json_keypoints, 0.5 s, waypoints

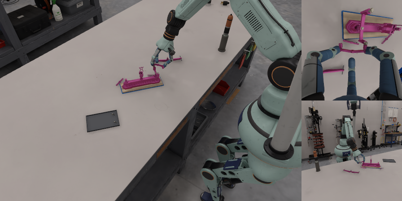R 566 -37 76, 19 33 -92, 87 38 32, 42, tips 0 -39 146, 32 22 146, -8 5 140. Base. Camera -13 787 836, 42 -55 -73, -80 -60 -1
{"arm": {"points": [542.6, -76.7, 187.0, 538.8, -48.7, 66.3, 592.8, -24.9, 86.2], "thumb": [0.0, -39.0, 146.2], "index": [32.1, 21.6, 146.0], "middle": [-8.4, 4.8, 139.5]}, "base": [0.0, 0.0, 0.000]}

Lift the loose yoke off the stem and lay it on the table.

{"arm": {"points": [542.1, -76.1, 186.9, 544.5, -45.5, 68.5, 585.8, -27.1, 83.7], "thumb": [-1.0, -22.0, 141.5], "index": [18.3, -0.3, 139.0], "middle": [-8.3, 4.7, 139.6]}}
